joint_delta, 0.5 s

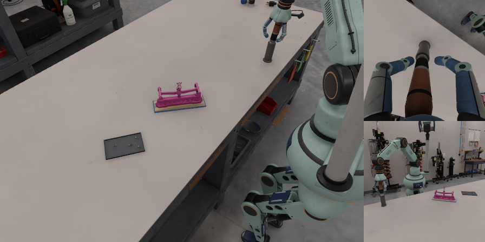R joints 51 40 81 12 50 -148, 368 -460 148, 7 -3 -100, 0 100 -3, 49, tips 0 -33 147, 28 16 147, -28 17 146. Torso joints 253. Base. Camera -22 788 836, 42 -54 -73, -79 -61 -1

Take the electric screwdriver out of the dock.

R498505499500497501451t500523491i473484487m526484487
